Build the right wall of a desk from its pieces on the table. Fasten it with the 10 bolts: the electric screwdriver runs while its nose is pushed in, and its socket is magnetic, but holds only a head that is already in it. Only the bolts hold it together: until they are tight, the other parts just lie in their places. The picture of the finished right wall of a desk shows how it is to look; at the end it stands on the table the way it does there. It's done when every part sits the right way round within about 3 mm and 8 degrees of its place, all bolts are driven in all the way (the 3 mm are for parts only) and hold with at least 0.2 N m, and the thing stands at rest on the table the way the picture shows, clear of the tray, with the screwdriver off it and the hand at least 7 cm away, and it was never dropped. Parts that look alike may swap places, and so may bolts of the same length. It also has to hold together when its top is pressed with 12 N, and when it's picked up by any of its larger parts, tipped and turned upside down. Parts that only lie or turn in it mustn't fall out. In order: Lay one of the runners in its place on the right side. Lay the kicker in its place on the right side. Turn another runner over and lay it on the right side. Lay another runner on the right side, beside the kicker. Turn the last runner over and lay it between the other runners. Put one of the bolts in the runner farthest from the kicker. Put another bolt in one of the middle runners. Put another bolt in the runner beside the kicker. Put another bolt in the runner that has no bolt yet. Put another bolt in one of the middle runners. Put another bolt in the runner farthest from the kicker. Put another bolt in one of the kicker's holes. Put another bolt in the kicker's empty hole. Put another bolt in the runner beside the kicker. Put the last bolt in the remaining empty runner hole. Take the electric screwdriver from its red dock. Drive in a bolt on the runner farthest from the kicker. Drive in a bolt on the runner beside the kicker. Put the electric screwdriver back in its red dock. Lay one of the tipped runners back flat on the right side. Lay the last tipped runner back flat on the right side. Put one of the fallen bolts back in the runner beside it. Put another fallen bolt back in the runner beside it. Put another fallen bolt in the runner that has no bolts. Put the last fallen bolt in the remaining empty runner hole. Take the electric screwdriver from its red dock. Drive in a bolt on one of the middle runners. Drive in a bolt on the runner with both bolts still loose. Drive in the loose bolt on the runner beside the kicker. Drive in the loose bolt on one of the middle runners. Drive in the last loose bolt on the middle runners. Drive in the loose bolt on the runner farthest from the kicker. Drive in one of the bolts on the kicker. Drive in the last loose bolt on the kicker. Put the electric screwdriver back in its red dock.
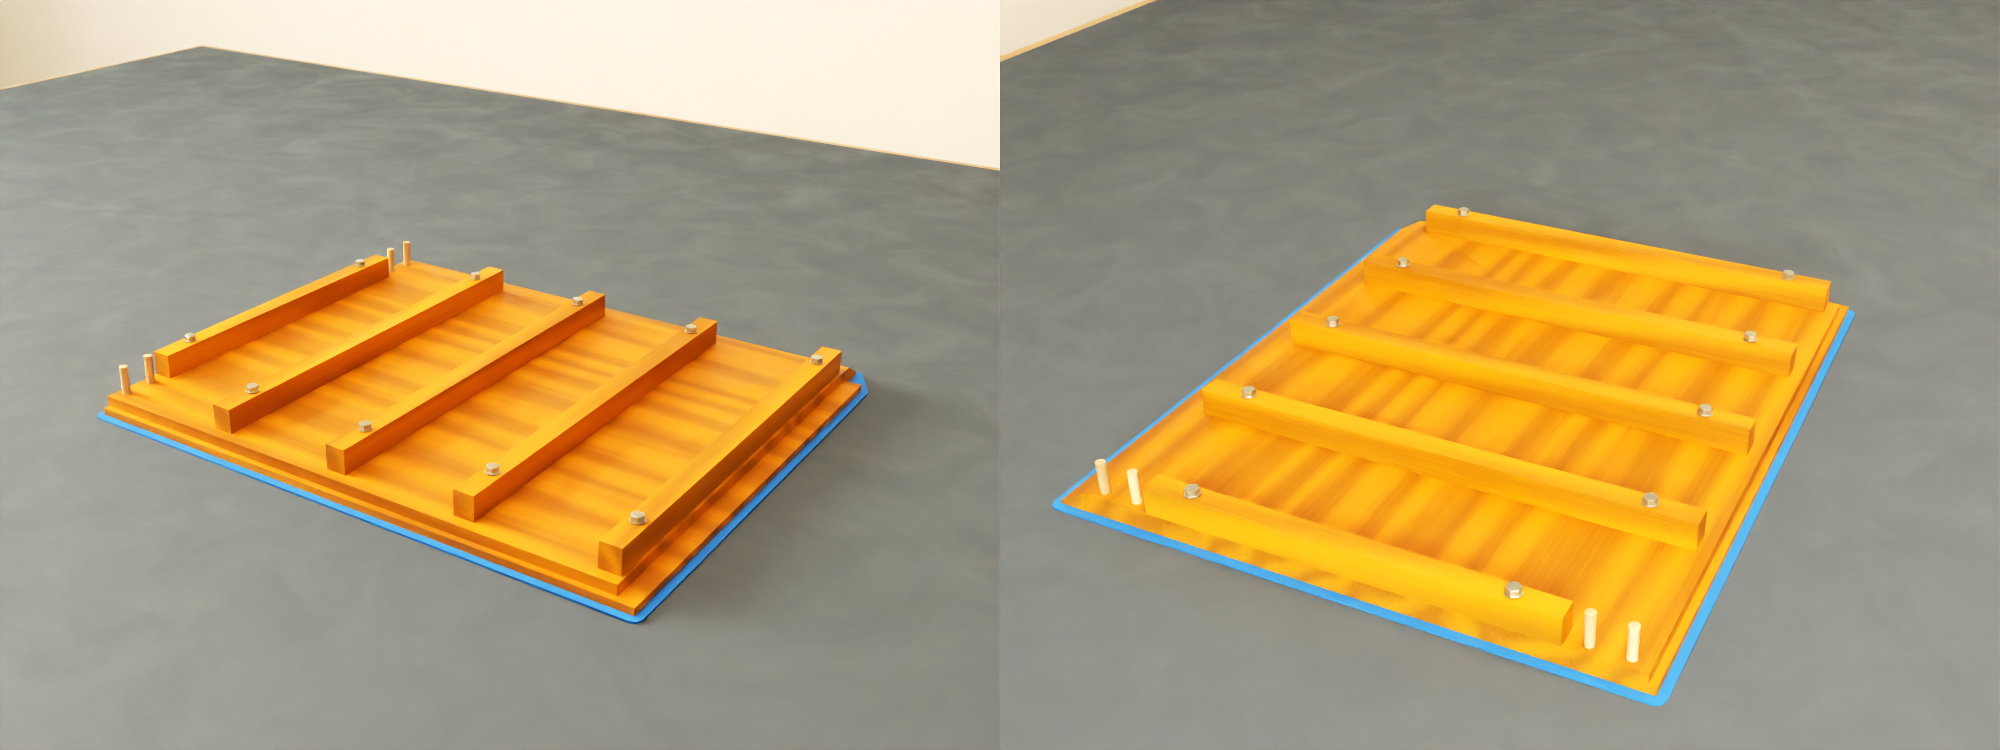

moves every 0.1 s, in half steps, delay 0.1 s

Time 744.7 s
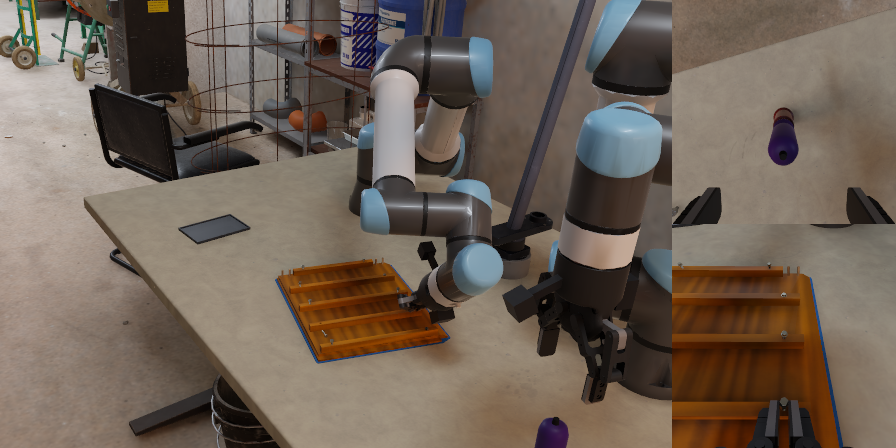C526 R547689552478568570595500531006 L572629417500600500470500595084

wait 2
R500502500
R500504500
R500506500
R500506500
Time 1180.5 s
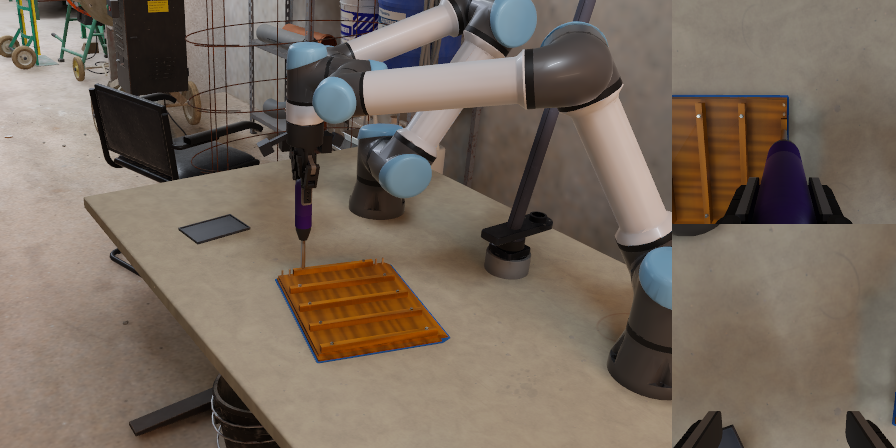C526 R488665641500600500531500405084 L490650594500600500469500595036

hold
hold
hold
hold
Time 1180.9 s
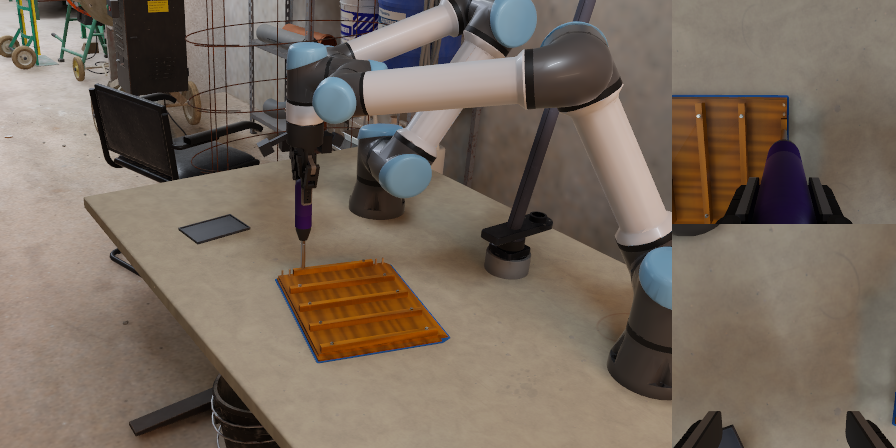C526 R488665641500600500531500405084 L490650594500600500469500595036

L501508501
hold
hold
hold
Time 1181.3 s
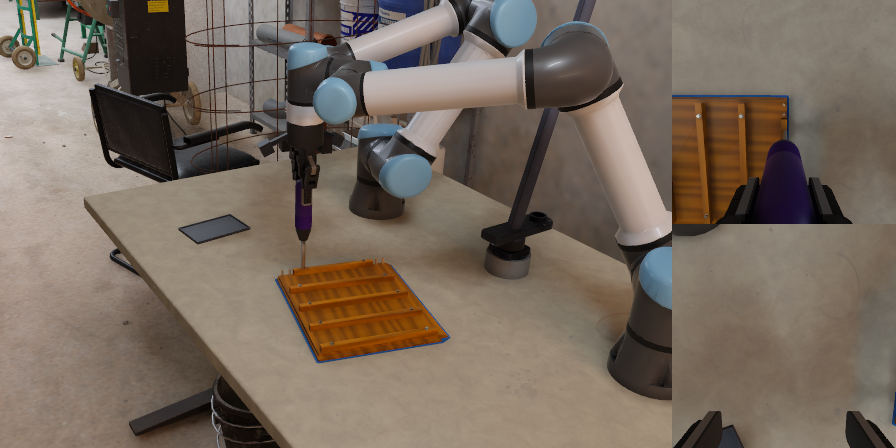C526 R488665641500600500531500405084 L490651594500600500469500595036

hold
hold
L500508500
hold
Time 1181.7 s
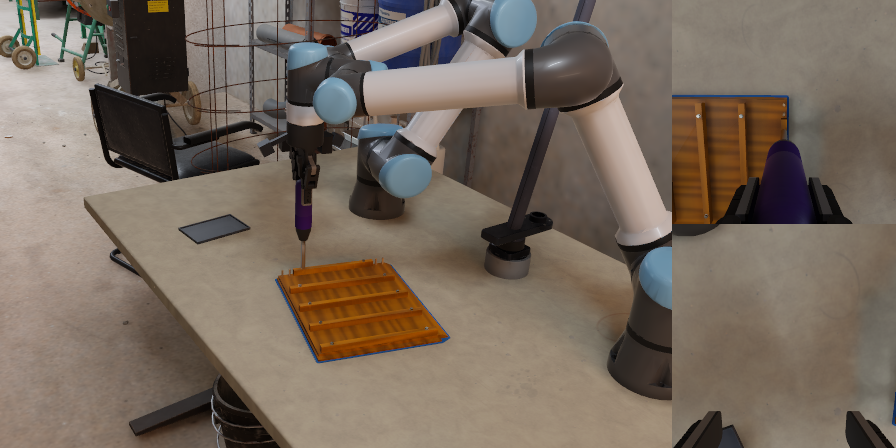C526 R488665641500600500531500405084 L490651594500600500469500595036

hold
hold
hold
hold
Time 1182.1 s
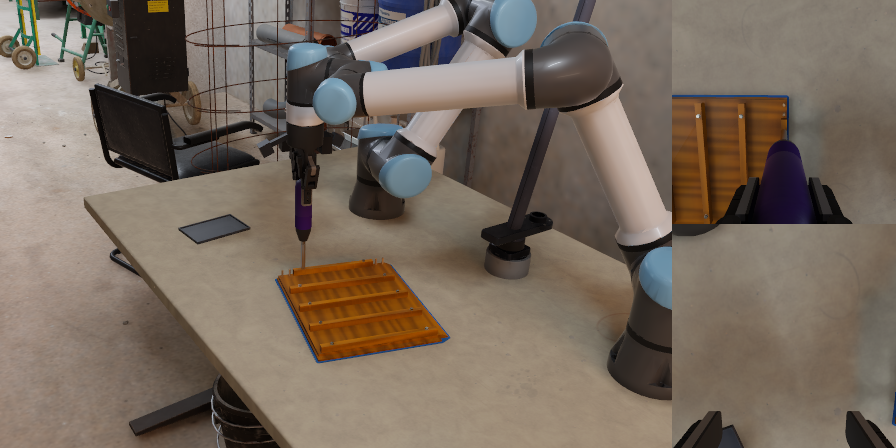C526 R488665641500600500531500405084 L490651594500600500469500595036

L500508500
hold
hold
hold
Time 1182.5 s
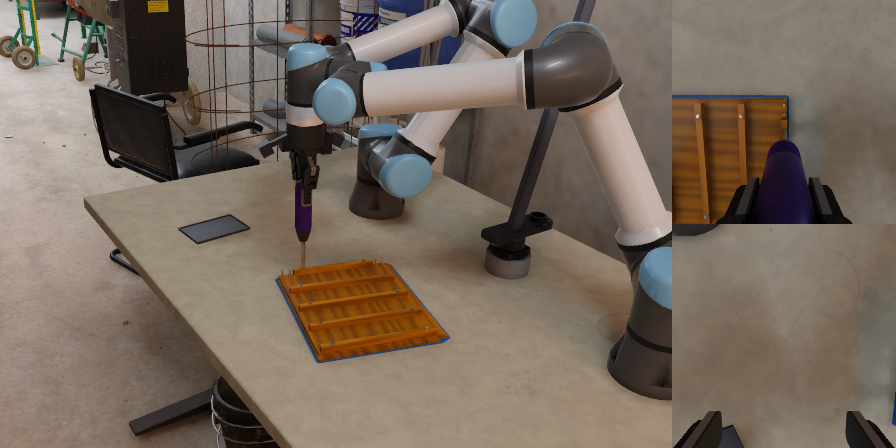C526 R488665641500600500531500405084 L490651594500600500469500595036

hold
hold
hold
hold
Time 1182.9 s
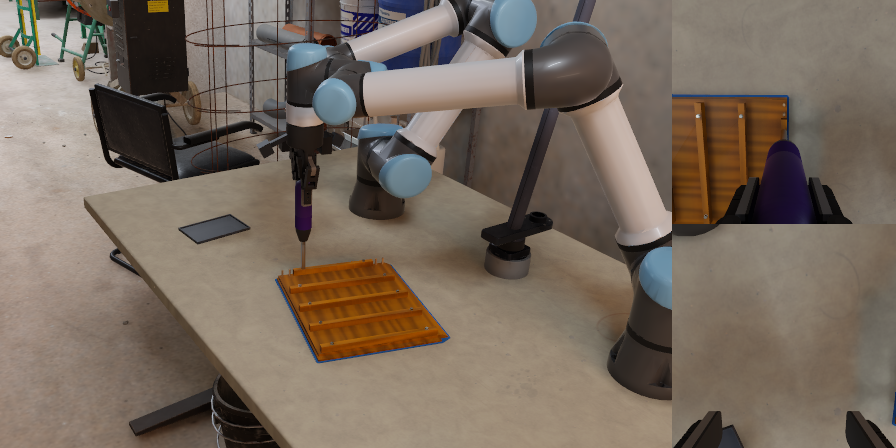C526 R488665641500600500531500405084 L490651594500600500469500595036

hold
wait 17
L501502501
L500490503
L500480500
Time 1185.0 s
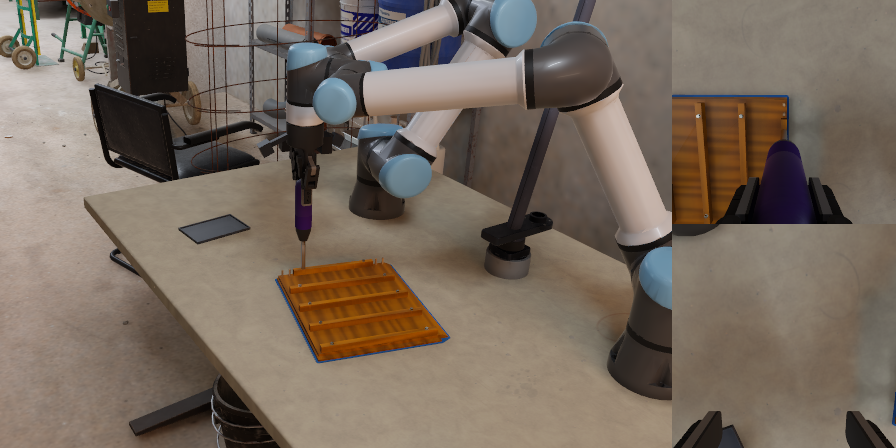C526 R488665641500600500531500405084 L490650594500600500469500595036

L503468495
L506452486
L513454467
L523464448
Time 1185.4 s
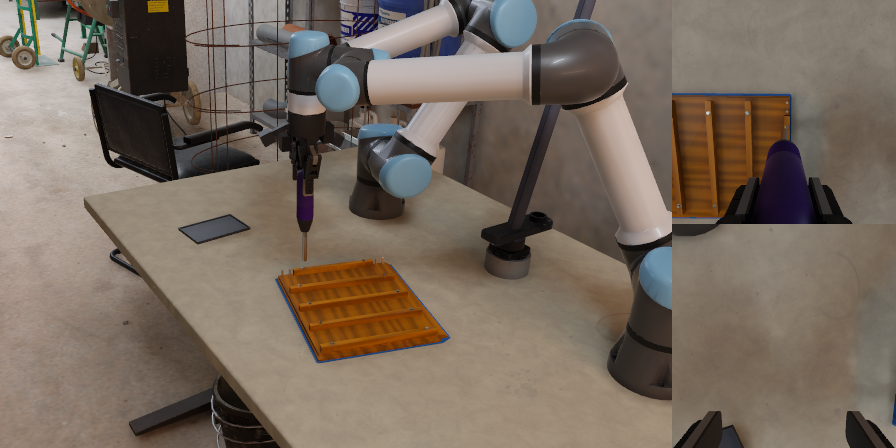C526 R488665641500600500531500405084 L491644592500600500469500595036

L534474430
L539482417
L542488409
L542488406
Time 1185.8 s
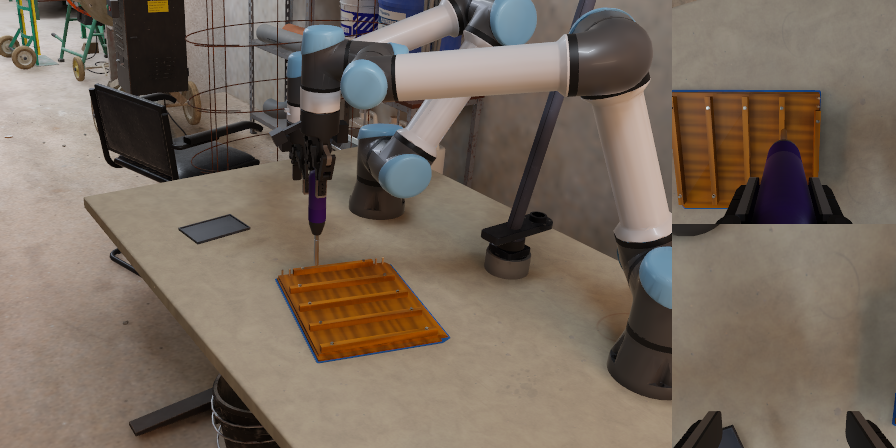C526 R488665641500600500531500405084 L499639576500600500469499595036

L544488411
L544488408
L542486409
L542484409
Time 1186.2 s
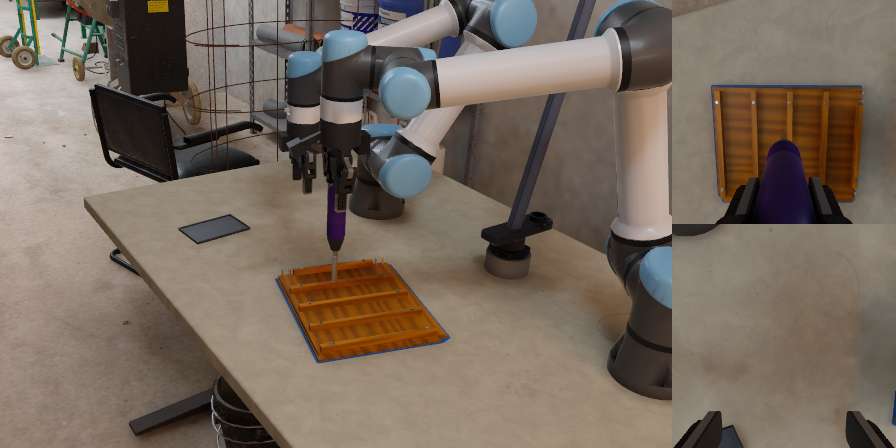C526 R488665641500600500531500405084 L508637555500600501469499595036

L544486411
L541488410
L539486409
L539486409
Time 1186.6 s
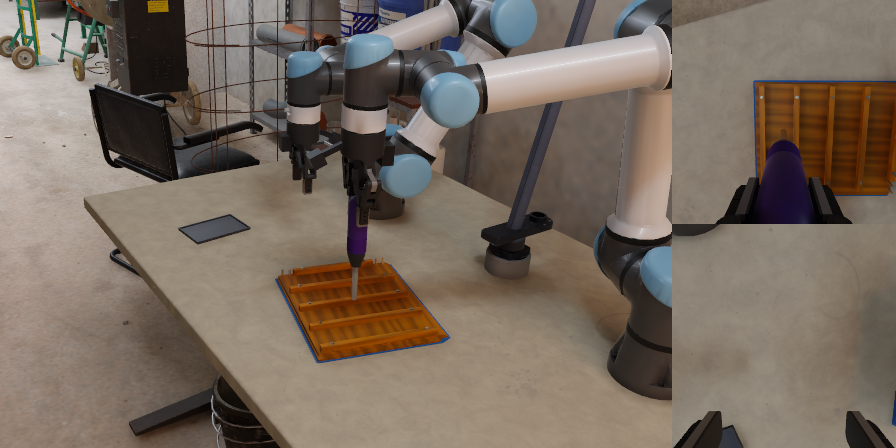C526 R488665641500600500531500405084 L517635535500600501469499595036

L541488408
L542490409
L544488411
L545488412
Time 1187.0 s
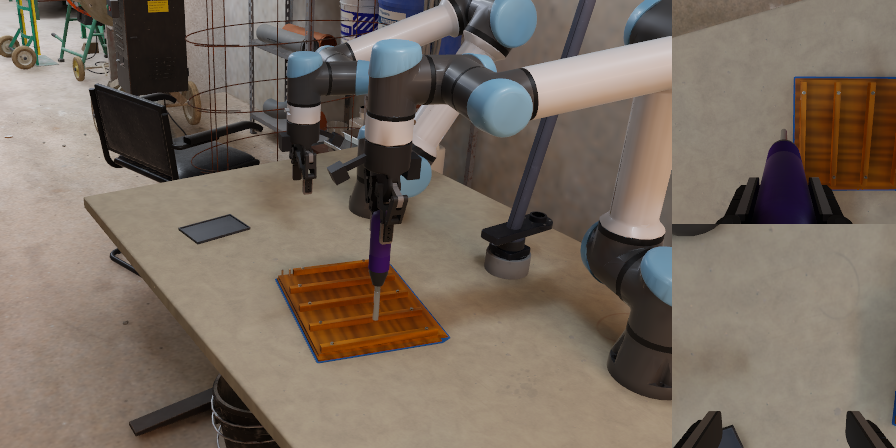C526 R488665641500600500531500405084 L526633515499600501469499595036

L545488412
L547486408
L544486408
L542488406
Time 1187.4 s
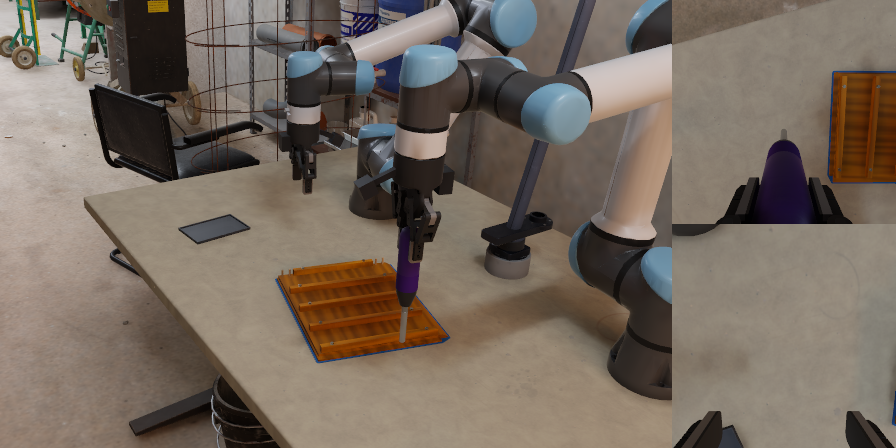C526 R488665641500600500531500405084 L536630496499600501469499595036

L539488409
L539488409
L538488407
L538488407
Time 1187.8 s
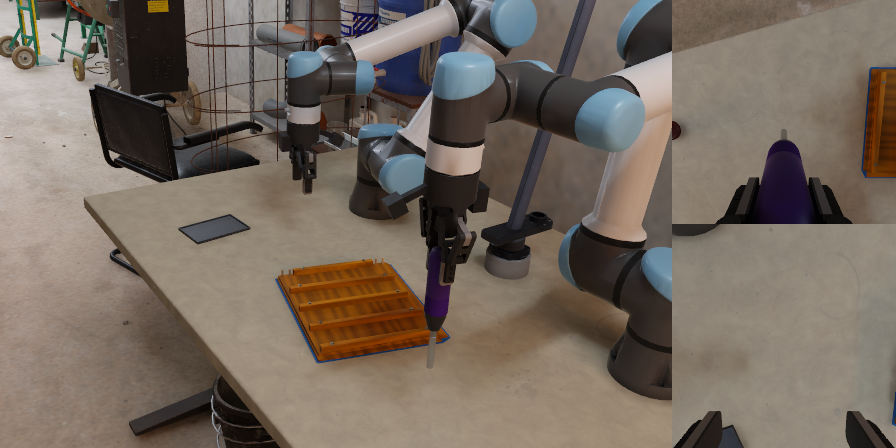C526 R488665641500600500531500405084 L545629476499600501469499595036

L541488408
L539488409
L539486409
L539486412
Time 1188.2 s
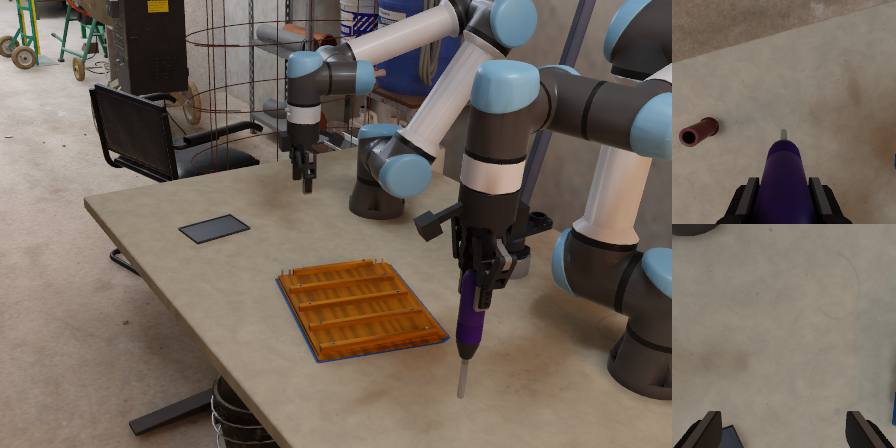C526 R488665641500600500531500405084 L553626455499600500469499595036

L538486410
L539488409
L542490412
L544490411
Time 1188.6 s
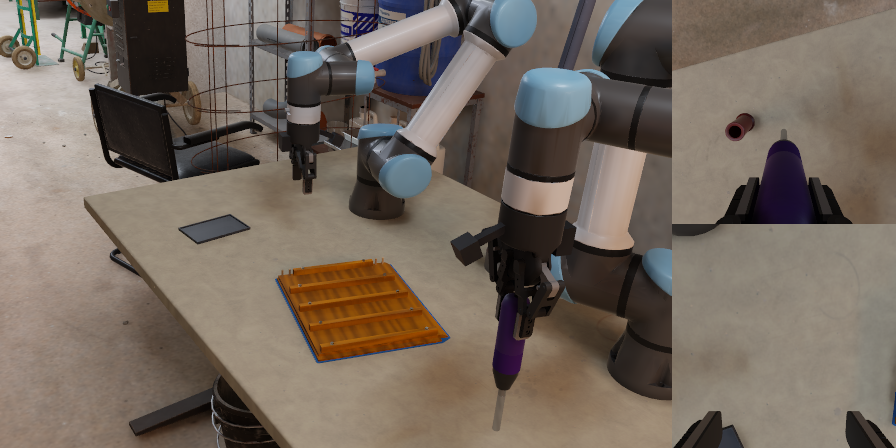C526 R488665641500600500531500405084 L562624436499600500469500595036

L539496417
L532504431
L521516452
L512524471
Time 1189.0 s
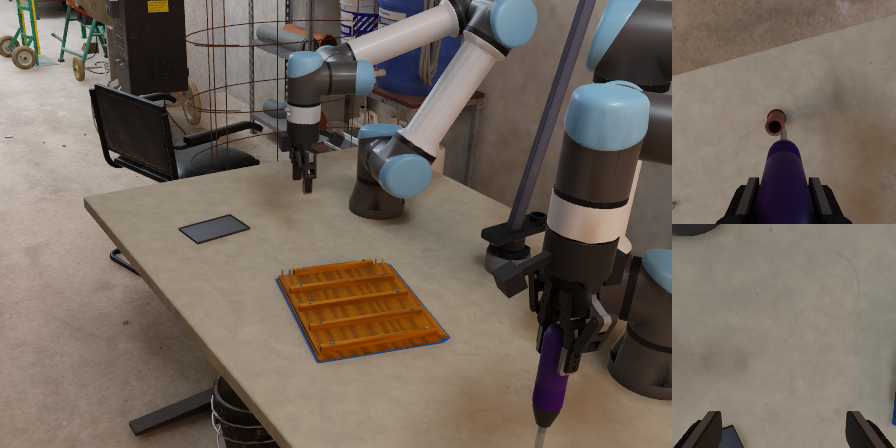C526 R488665641500600500531500405084 L570624419499600500469500595036

L505524488
L501520499
L500510500
hold
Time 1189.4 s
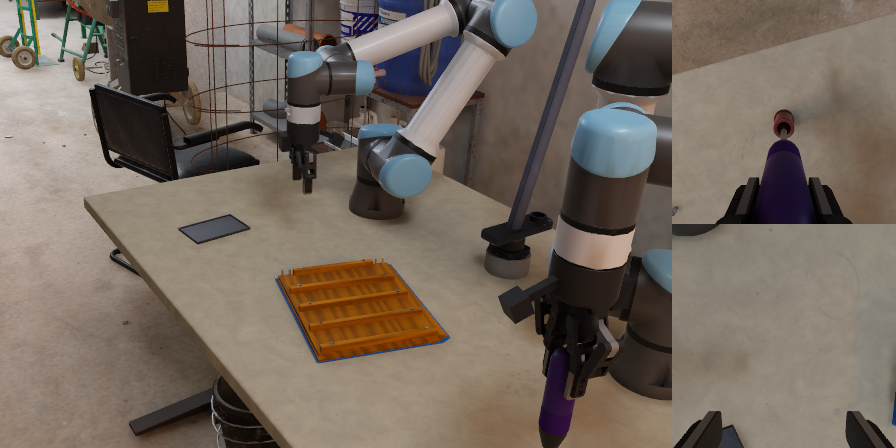C526 R488665641500600500531500405084 L571630416500600500469500595036

hold
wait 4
L499502501
L500506500
L500516500
